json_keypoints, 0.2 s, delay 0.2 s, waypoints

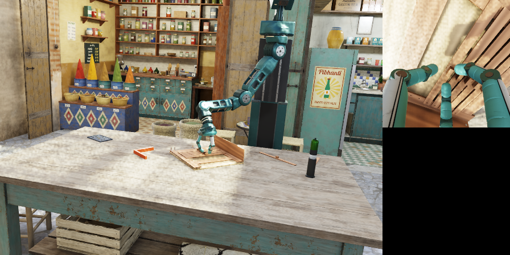R 407 -311 52, -2 2 -100, -75 -66 0, 35, tips 0 -25 152, 22 13 152, -22 13 152. Base. Camera 2164 10 605, -95 -23 -23, -24 97 5
{"arm": {"points": [409.2, -313.5, 171.8, 427.2, -293.3, 51.8, 386.3, -329.4, 52.0], "thumb": [0.0, -25.3, 152.4], "index": [22.1, 12.8, 152.2], "middle": [-22.4, 13.0, 152.4]}, "base": [0.0, 0.0, 0.000]}

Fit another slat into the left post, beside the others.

{"arm": {"points": [411.0, -311.3, 183.9, 427.8, -290.1, 63.9, 387.1, -326.4, 64.2], "thumb": [0.0, -25.2, 152.4], "index": [22.0, 12.7, 152.0], "middle": [-22.3, 12.9, 152.5]}, "base": [0.2, 0.0, -0.001]}
